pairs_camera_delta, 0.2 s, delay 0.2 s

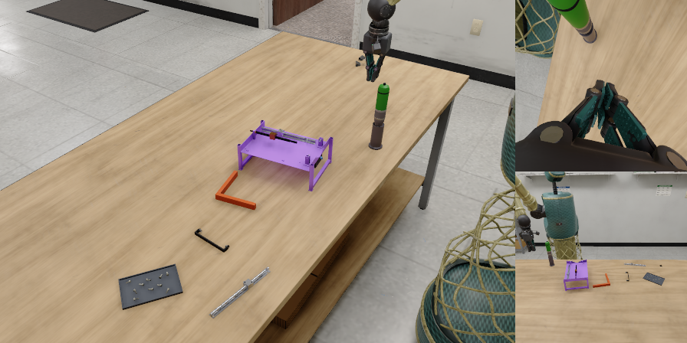R 398 -335 1630, 3 79 61, -86 -28 42, 2. Base. Camera 946, -3 -79 -61

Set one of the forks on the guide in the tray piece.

position x=-33 y=+2 z=-22 rotation rx=-1.3 ry=-25.3 rz=-19.1 grip=-2 | base forward=+0 left=+0 turn_left=+0.0
